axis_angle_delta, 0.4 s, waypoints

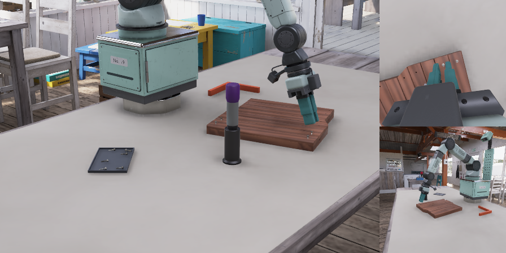R 572 31 70, 33 1 -94, 13 -99 4, 13. Camera 1287 -1265 583, -62 70 -34, 75 66 -1

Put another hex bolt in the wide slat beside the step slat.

position: -0.5 -0.4 0.3; rotation: 0.09 0.82 0.56 0.4
